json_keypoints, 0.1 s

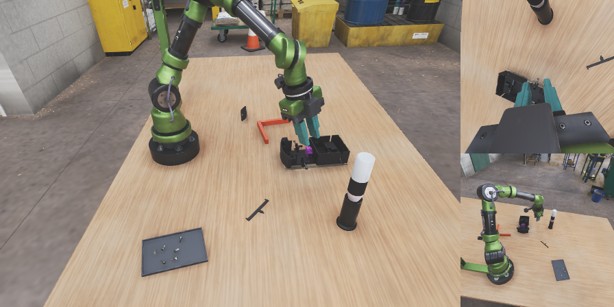R 411 -178 170, 29 -1 -96, -78 -58 -23, 26. Camera 260 -793 579, -7 80 -60, 100 5 -5
{"arm": {"points": [376.7, -176.3, 284.7, 429.5, -164.5, 175.2, 393.4, -191.1, 164.6]}}

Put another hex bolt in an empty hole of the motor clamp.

{"arm": {"points": [356.3, -197.1, 288.5, 409.3, -197.0, 178.4, 366.7, -211.0, 167.5]}}
